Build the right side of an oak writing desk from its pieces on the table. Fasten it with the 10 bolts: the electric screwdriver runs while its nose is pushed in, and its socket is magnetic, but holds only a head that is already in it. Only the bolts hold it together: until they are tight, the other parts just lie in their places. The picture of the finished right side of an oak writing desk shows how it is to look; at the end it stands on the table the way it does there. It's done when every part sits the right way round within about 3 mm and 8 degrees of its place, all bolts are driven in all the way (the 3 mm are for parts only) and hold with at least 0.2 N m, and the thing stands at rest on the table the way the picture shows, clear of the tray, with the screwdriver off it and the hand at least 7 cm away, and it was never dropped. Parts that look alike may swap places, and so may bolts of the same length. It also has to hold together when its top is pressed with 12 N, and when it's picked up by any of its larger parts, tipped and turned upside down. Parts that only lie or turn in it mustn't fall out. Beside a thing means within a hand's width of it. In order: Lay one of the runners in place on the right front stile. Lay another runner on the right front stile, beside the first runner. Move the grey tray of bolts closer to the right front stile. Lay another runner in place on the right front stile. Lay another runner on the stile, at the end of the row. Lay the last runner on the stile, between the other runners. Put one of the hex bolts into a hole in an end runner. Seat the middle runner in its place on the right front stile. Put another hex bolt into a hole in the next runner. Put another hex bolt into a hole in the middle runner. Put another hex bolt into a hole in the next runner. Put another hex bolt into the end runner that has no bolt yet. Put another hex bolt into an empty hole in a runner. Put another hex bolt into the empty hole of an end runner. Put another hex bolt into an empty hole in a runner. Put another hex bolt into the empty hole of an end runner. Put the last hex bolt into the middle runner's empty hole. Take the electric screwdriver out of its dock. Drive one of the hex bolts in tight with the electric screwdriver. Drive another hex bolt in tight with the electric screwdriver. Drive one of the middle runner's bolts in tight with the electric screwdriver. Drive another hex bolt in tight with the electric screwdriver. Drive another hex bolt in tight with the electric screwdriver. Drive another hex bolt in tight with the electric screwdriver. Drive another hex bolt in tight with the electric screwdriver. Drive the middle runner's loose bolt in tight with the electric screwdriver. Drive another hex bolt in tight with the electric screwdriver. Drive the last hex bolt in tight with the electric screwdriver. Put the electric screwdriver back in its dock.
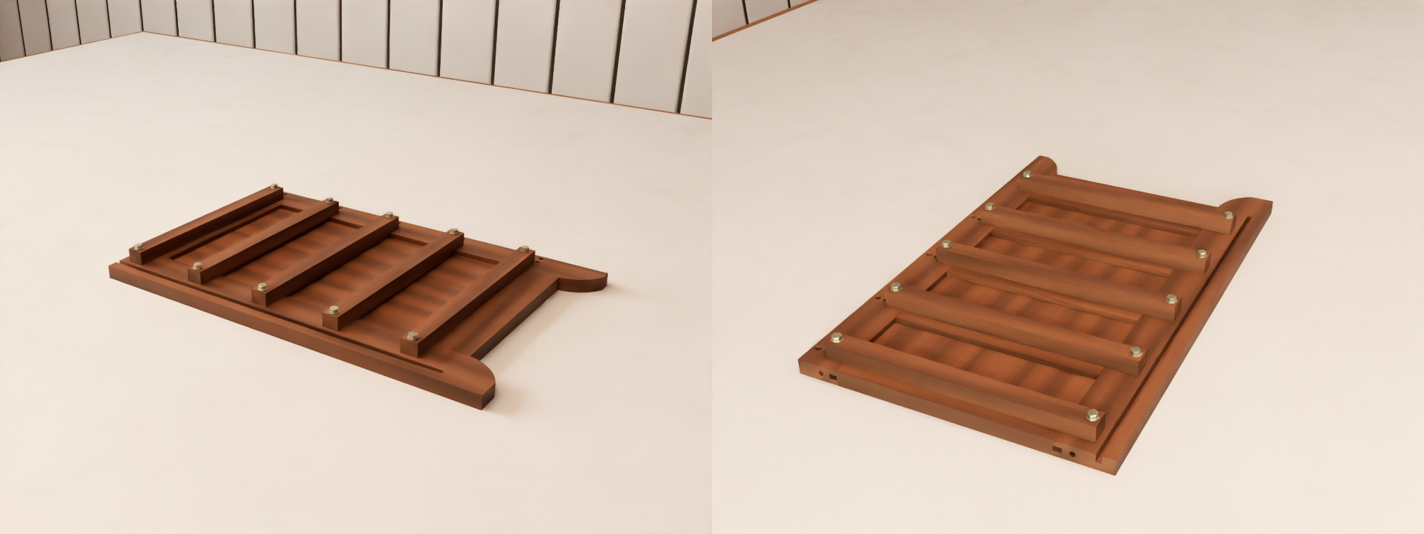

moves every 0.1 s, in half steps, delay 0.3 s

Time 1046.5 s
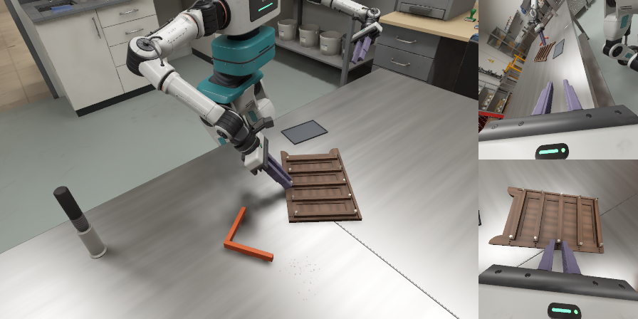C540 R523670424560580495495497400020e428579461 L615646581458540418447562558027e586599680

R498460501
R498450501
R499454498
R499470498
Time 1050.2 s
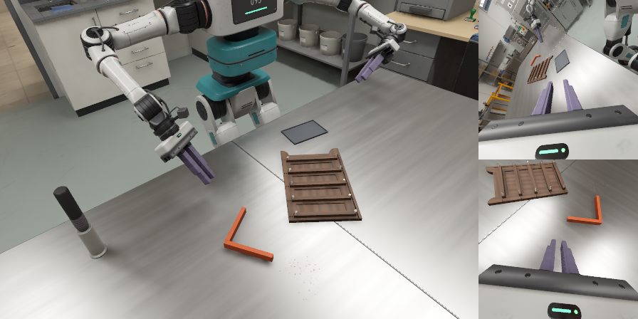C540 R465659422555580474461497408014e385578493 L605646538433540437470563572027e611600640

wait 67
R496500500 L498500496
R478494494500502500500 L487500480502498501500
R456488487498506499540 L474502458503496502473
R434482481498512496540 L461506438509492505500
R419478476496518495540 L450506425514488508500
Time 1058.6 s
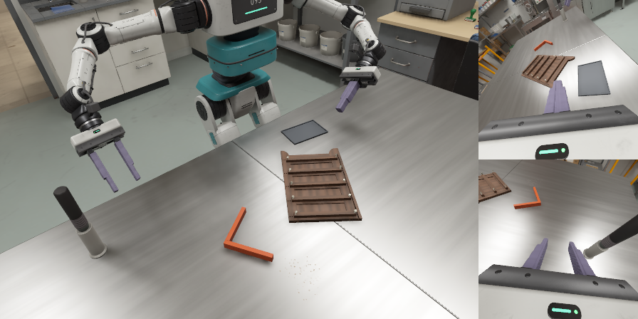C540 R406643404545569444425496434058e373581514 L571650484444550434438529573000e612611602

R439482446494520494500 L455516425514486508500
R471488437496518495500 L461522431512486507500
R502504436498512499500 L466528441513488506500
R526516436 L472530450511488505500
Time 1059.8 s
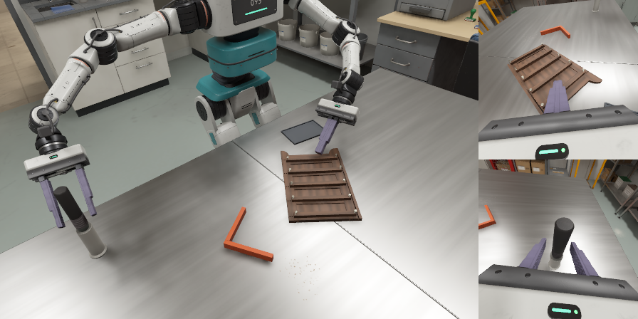C540 R392641373534564431411498454062e390579487 L550666451452559435420501560000e595614568

L499516502503500499500
L501522503
hold
hold
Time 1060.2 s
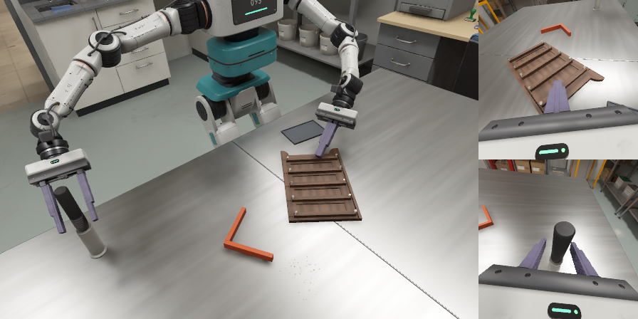C540 R393641370534564431411498454062e393579484 L550668450452558434420502560000e594615568

hold
hold
hold
hold
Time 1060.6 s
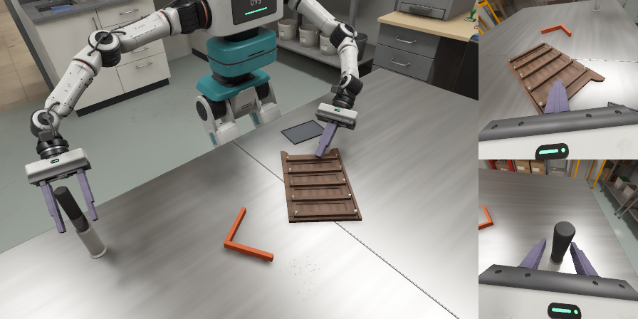C540 R393641370534564431411498454062e393579484 L550668450452558434420502560000e594616568

hold
hold
hold
hold
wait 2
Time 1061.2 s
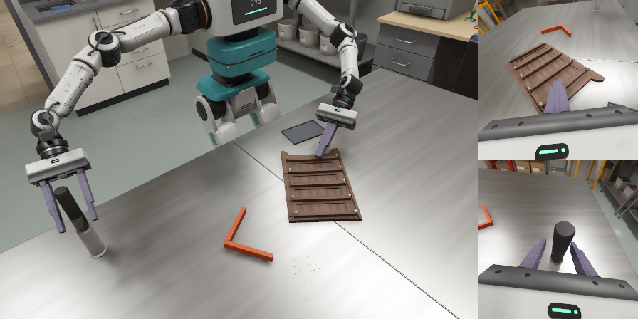C540 R393641370534564431411498454062e393579484 L550668450452558434420502560000e594616568

hold
hold
hold
hold
hold
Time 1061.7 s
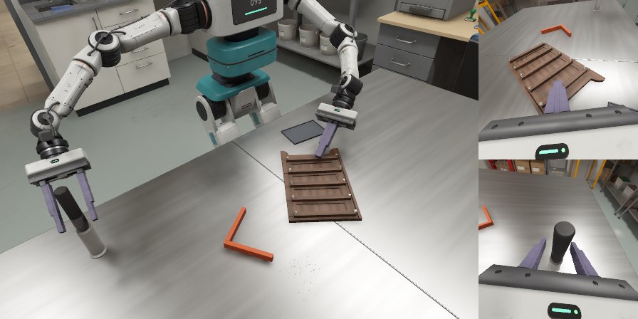C540 R393641370534564431411498454062e393579484 L550668450452558434420502560000e594616568

hold
R500502500
R497502501500500500460
R497500501500500500460
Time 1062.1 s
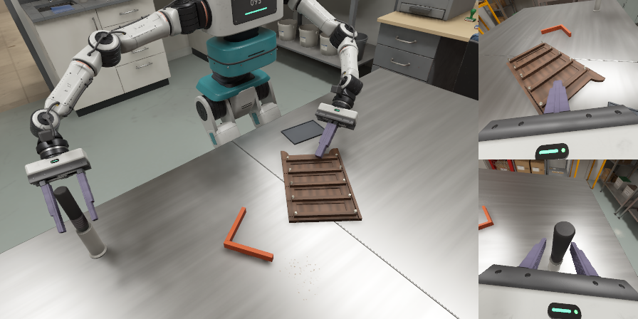C540 R393641370534564431411498454062e393579484 L550668450452558434420502560000e594616568

R500500500500500500460
R501502498500500500460
R501502498500500500469
hold
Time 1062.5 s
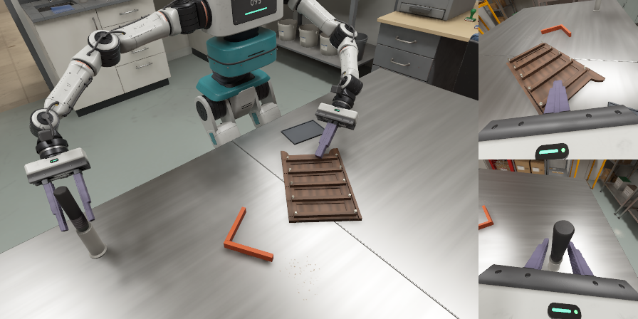C540 R392641371534564431411498454039e392579485 L550668450452558434420502560000e594616568

hold
hold
hold
hold
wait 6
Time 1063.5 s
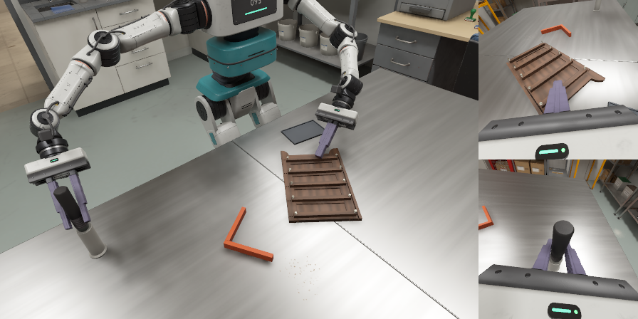C540 R392641371534564431411498454031e392579485 L550668450452558434420502560000e594616568

hold
hold
hold
hold
hold
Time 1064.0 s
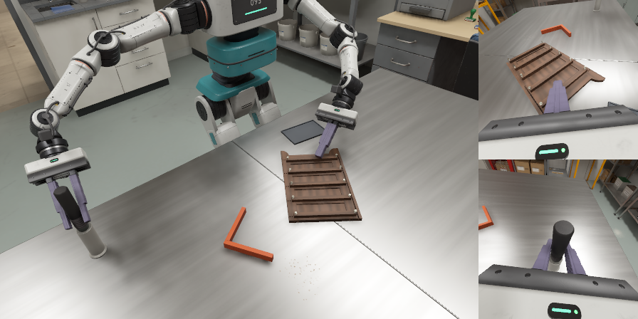C540 R392641371534564431411498454031e392579485 L550668450452558434420502560000e594616568

hold
hold
hold
hold
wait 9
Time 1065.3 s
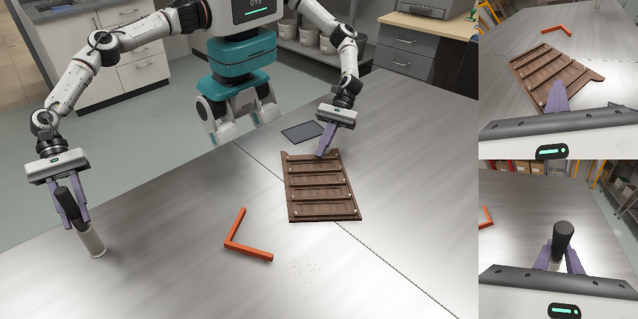C540 R392641371534564431411498454031e392579485 L550668450452558434420502560000e594616568

hold
hold
hold
hold
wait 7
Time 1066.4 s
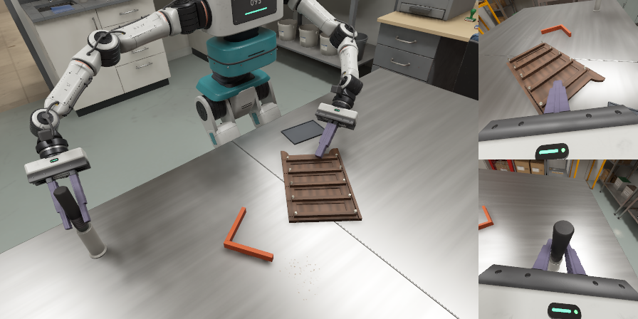C540 R392641371534564431411498454031e392579485 L550668450452558434420502560000e594616568

hold
hold
hold
hold
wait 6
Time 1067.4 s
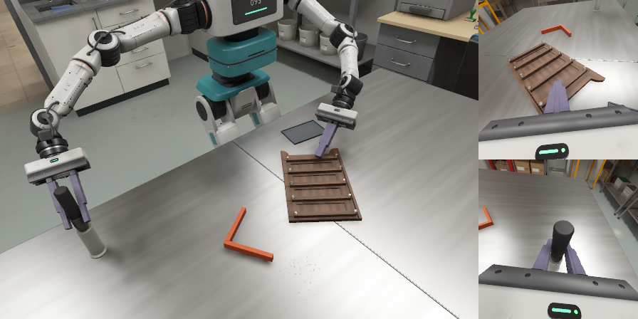C540 R392641371534564431411498454031e392579485 L550668450452558434420502560000e594616568

hold
hold
hold
hold
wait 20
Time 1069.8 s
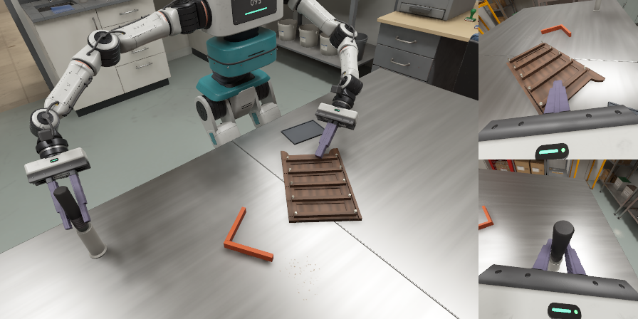C540 R392641371534564431411498454031e392579485 L550668450452558434420502560000e594616568

hold
hold
hold
hold
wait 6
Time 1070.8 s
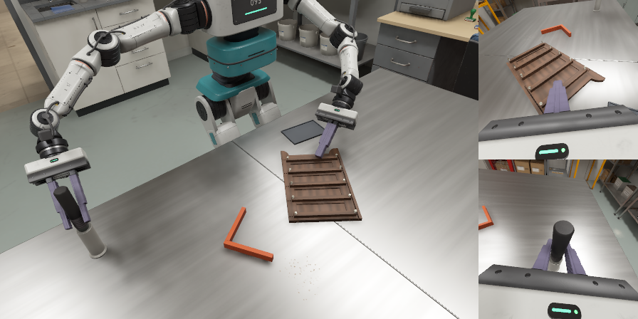C540 R392641371534564431411498454031e392579485 L550668450452558434420502560000e594616568

R501496498
R501480498
R502456497 L500522507
R502434497
R501418498
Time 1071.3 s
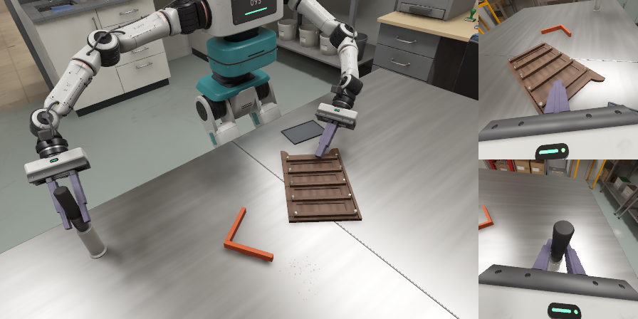C540 R392640371534564431411498454031e392579486 L550668450452558434420502560000e594616568

R503406499
R506400501500496500500
R513400506500490500500
R532410513498484499500
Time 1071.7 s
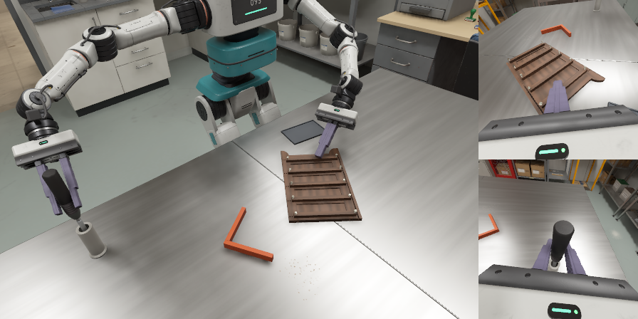C540 R392622371534564431411498454031e389576488 L550668450452558434420502560000e594616568

R562434525498482499500
R585462534500482500500
R598488539500480500500
R604506541500480500500
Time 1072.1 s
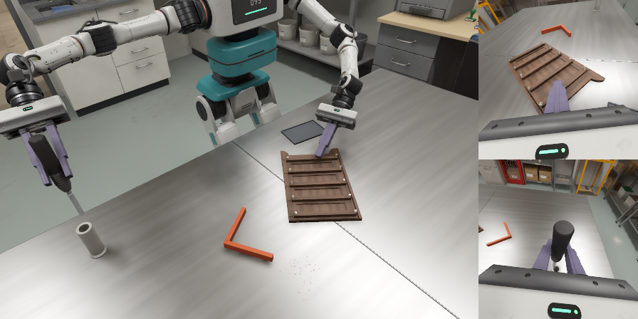C540 R397605373540564434415498447031e389573488 L550668450452557434420502560000e594616568

R603514543501480498500 L501522506
R602512544501480498500
R603510547501480498500
R605506544500480500500
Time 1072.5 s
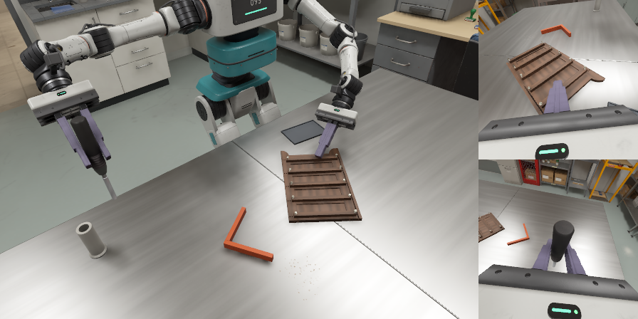C540 R421603383549564441424497435031e383578495 L550668450452558434420502560000e594616568

R603506543500480500500
R603506543501480498500
R602508544501482498500
R602508544500482500500
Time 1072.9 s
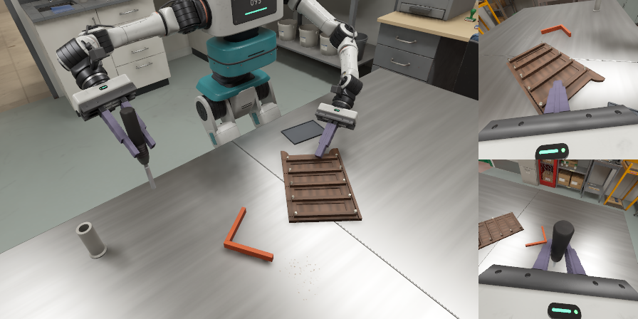C540 R443605393557563448435497424031e382579496 L550668450452558434420502560000e594616568

R601506546500480500500
R601506546501480498500
R604508541501482498500e521480473
R603510538500482500500
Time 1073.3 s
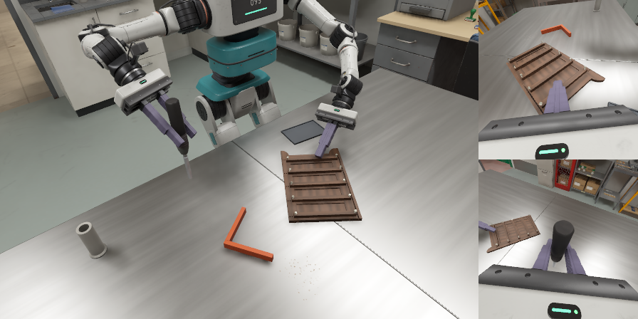C540 R463606402563563456444497417031e383578495 L550668450452558434420502560000e594616568

R600510541500482500500e532474468
R599512542500482500500 Le501502498
R600510543500482500500e541474464
R600514543500482500500 Le503504499
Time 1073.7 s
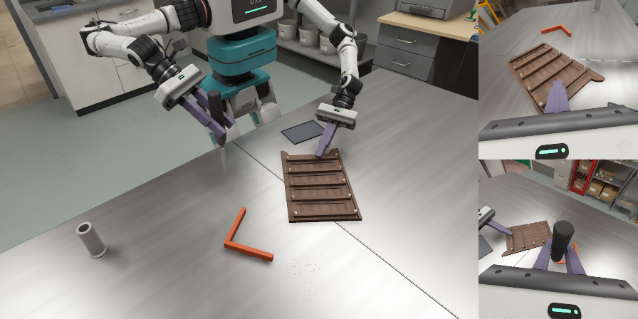C540 R486608411569563465457498410031e388574489 L550668450452558434420502560000e593615568

R600506543498480499500e550468465
R596512543500482500500
R596504538500482500500
R596514543502482501500
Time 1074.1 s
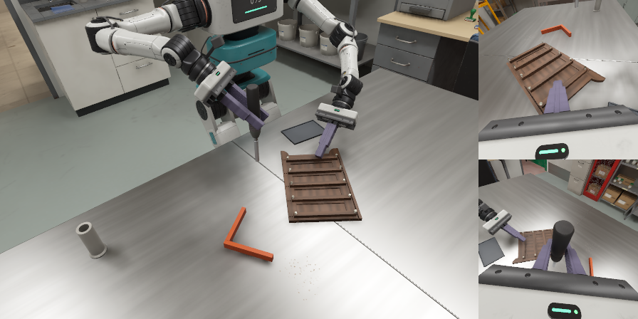C540 R508611421573563475470498405031e397570481 L550668450452557433420502559000e593615568

R598508539501482498500e571484469
R597508541501482498500
R596510546498482499500
R594516549498482499500
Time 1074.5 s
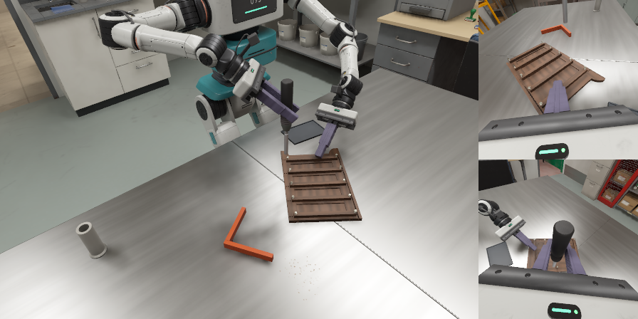C540 R530613431576563486484498401031e411564473 L550668450452558434420502560000e593615568

R591522547500482500500
R582530546500484500500
R569538545500486500500
R556540539499486497500
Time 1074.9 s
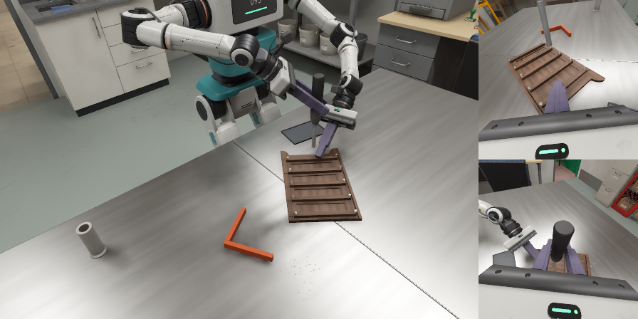C540 R551616441578563497498498400031e428563467 L550668450452558434420502560000e594615568

R547540534501488498500
R538540526500492500500e542516498
R527536517500496500500
R517532511500498500500
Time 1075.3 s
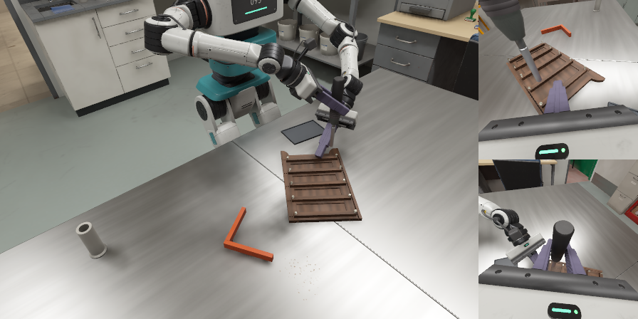C540 R565624451578563506509498400031e442567465 L550668450452557434420502560000e594615568

R508528503
R501518498
hold
hold
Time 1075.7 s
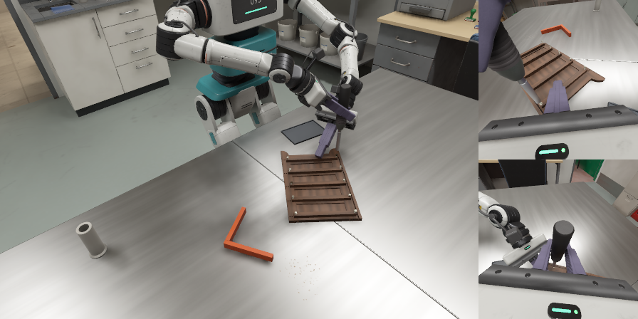C540 R571632454577563509513498401031e449571464 L550668450452557434420502560000e593615568

R501500498
hold
hold
hold
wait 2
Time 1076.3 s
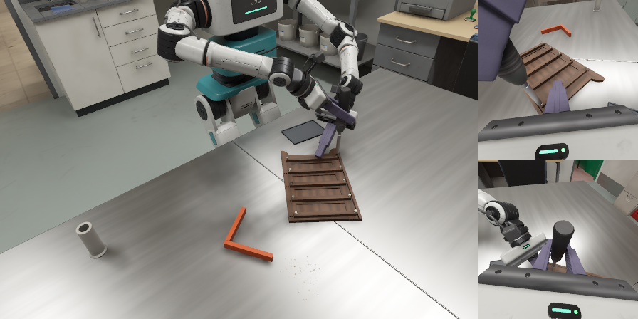C540 R571634454577563509513498401031e450573464 L550668450452557434420502560000e593615568

hold
hold
hold
hold
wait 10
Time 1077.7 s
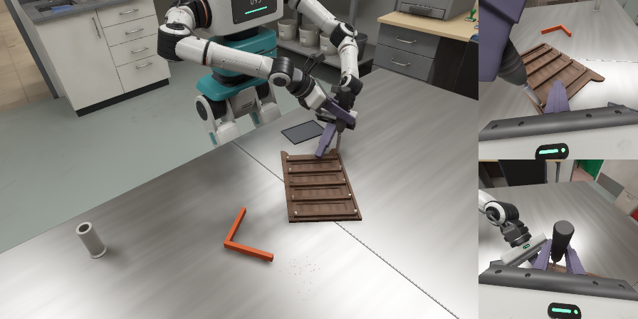C540 R571633454577563509513498401031e450573464 L550668450452557434420502560000e593615568

hold
hold
hold
hold
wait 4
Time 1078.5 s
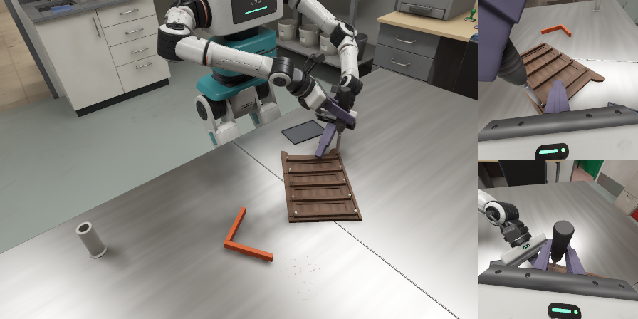C540 R571633454577563509513498401031e450573464 L550668450452557434420502560000e593615568

hold
hold
hold
hold
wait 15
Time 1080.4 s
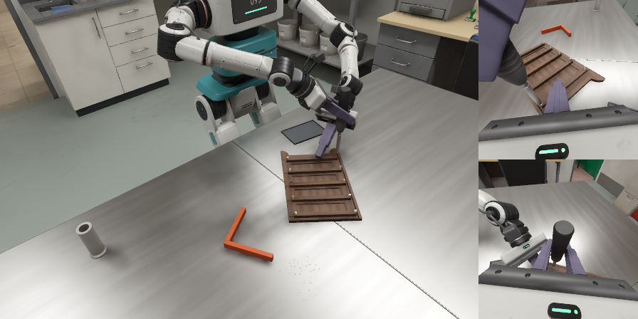C540 R571633454577563509513498401031e450573464 L550668450452557434420502560000e593615568

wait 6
R497502498
R495506497
hold
R499504497
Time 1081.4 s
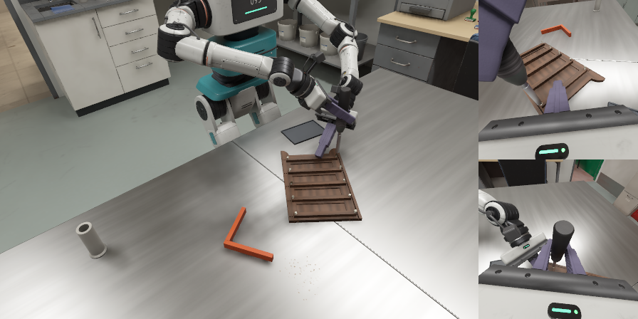C540 R571634454577563509513498401031e450573464 L550668450452557434420502560000e593615568

R499506497
R499508497
R501506498
R501506498
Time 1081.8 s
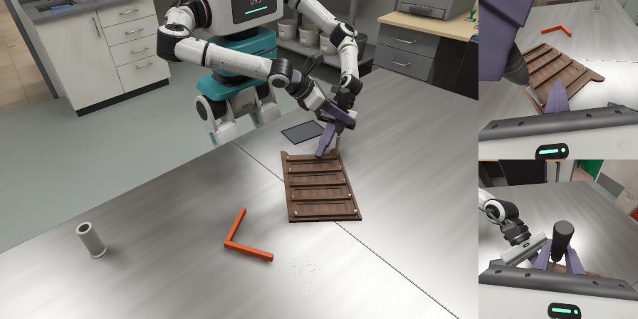C540 R570634454577563509513498401031e449573464 L550668450452557434420502560000e593615568

hold
R498506499
hold
hold
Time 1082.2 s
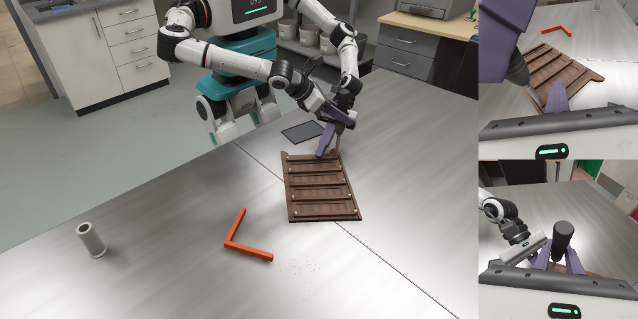C540 R570635454577563508513498401031e449574464 L550668450452558434420502560000e593615568

hold
hold
hold
hold
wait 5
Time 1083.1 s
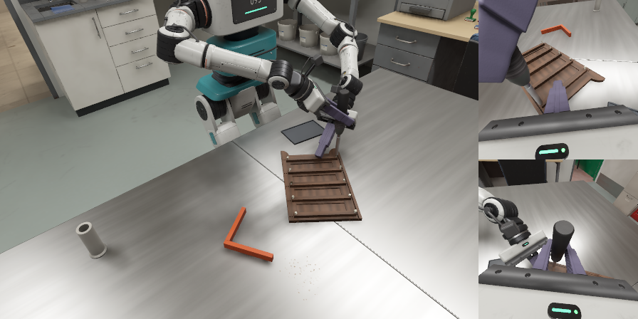C540 R570635454578562508513498401031e449574464 L550668450452558434420502560000e593615568

hold
hold
hold
hold
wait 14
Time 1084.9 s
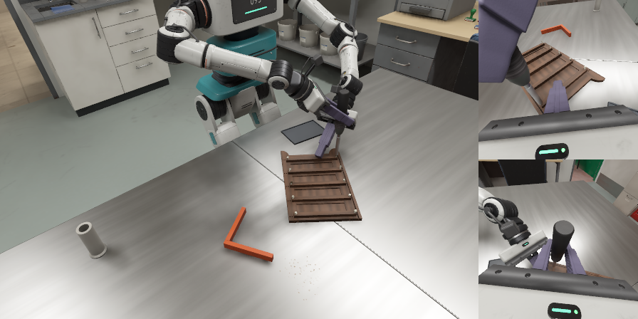C540 R570635454578562508513498401031e449574464 L550668450452558434420502560000e593615568

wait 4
R501508498
R501510498
R498512499
R498514499
R498514499
R498514496
R498516496
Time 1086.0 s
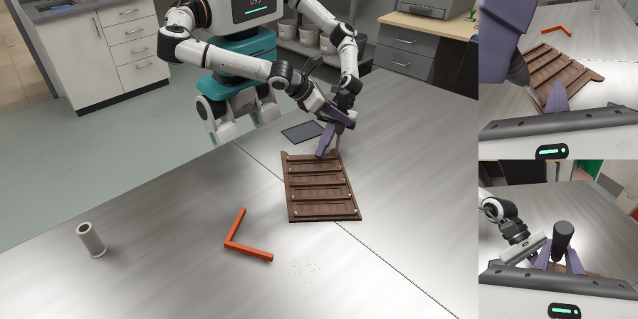C540 R570635454578562508513498401031e449574464 L550668450452558434420502560000e593615568

R497516498
R498516499
R498518499
hold
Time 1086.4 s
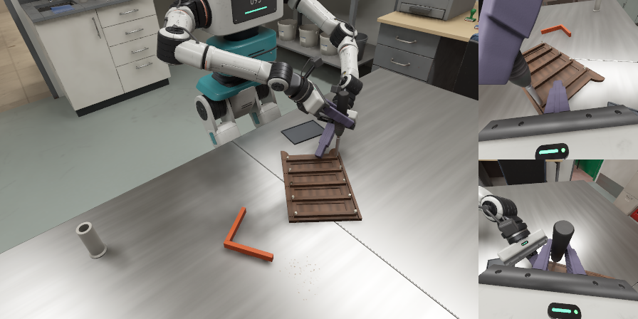C540 R570636454578562508513498401031e449575464 L550668450452558434420502560000e593615568

hold
R498516499
hold
hold
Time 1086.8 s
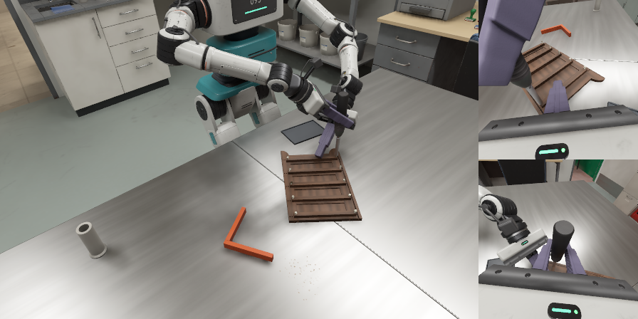C540 R570637454578562508513497401031e449575464 L550668450452558434420502560000e593615568

hold
R499516497
hold
hold
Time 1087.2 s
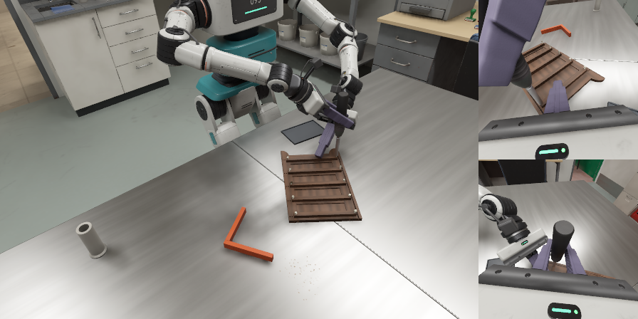C540 R570637454578562508513497401031e449575464 L550668450452558434420502560000e593615568

hold
R498516499
hold
hold
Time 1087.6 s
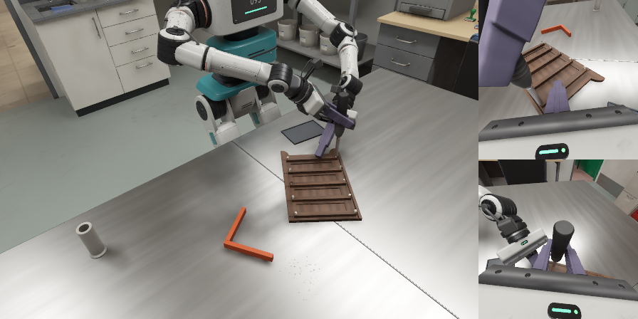C540 R570637454578562509513498401031e449576464 L550668450452558434420502560000e593615568

hold
hold
R498516499
hold
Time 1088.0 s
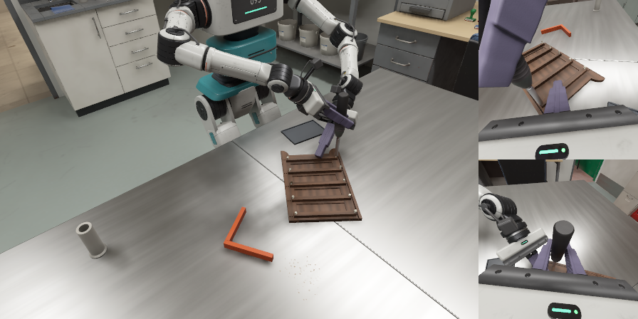C540 R570637454578562508513498401031e449576464 L550668450452558434420502560000e593615568

hold
R498516499
hold
hold
